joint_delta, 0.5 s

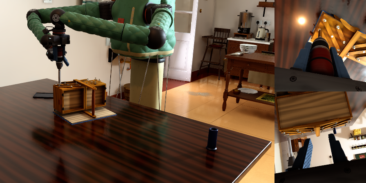R joints 80 53 -99 118 -71 27 140, 673 -46 237, 8 83 -56, -99 10 0, 33. L joints 78 33 -74 94 80 -99 148, 837 105 314, 0 0 -100, -100 0 0, 35. Torso joints 753. Camera 1955 1449 631, -78 -57 -27, -60 80 5

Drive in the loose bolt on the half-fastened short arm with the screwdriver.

L496500499501496503500490
